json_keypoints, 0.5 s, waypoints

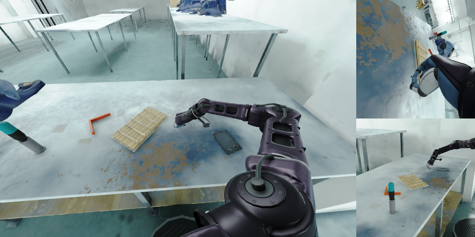R 491 -310 73, 37 -5 -93, 29 95 6, 0, tips 14 32 91, 16 43 92, 6 36 60, -8 35 53, -18 33 48. Base. Head -34 44. Camera 118 -49 583, 59 -40 -70, -56 -83 0
{"arm": {"points": [446.5, -303.8, 183.7, 488.4, -319.8, 72.0, 494.3, -300.7, 73.2], "thumb": [14.5, 32.4, 90.8], "index": [15.9, 43.4, 91.7], "middle": [5.6, 36.2, 60.4], "ring": [-8.0, 34.5, 53.2], "little": [-17.8, 33.2, 48.4]}, "base": [0.0, 0.0, 0.000], "head": [-0.594, 0.776]}

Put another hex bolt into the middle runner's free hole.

{"arm": {"points": [486.5, -231.8, 152.6, 578.2, -234.0, 74.6, 577.2, -214.0, 75.4], "thumb": [14.3, 33.8, 89.7], "index": [15.9, 42.2, 90.4], "middle": [5.5, 36.4, 59.8], "little": [-17.8, 33.2, 48.5]}, "base": [0.1, 0.0, 0.000]}
